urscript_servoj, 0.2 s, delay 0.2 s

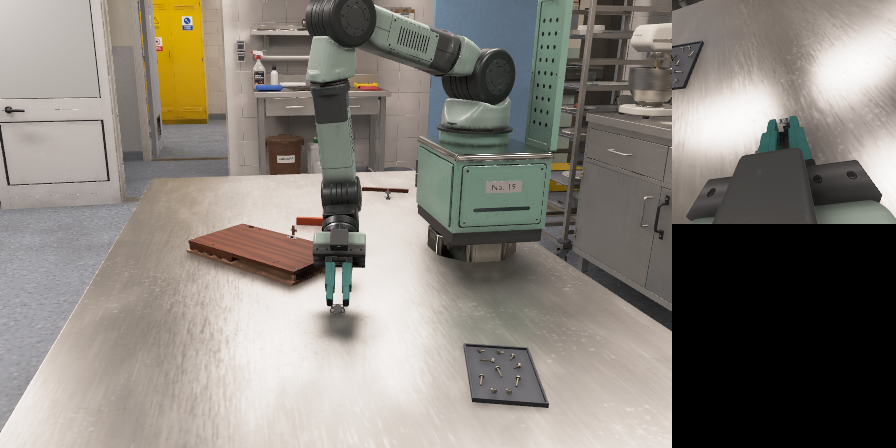R joints -23 67 -1 121 -51 -56 -7, 354 272 21, 16 76 -63, 98 -20 0, 17. Camera 513 1210 443, -16 -94 -29, -99 16 0
servoj([-0.4036, 1.1727, -0.0102, 2.1036, -0.8910, -0.9801, -0.1293])
rq_move(209)

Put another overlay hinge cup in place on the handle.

servoj([-0.4010, 1.1375, -0.0082, 2.1265, -0.8985, -0.9683, -0.1185])
rq_move(228)
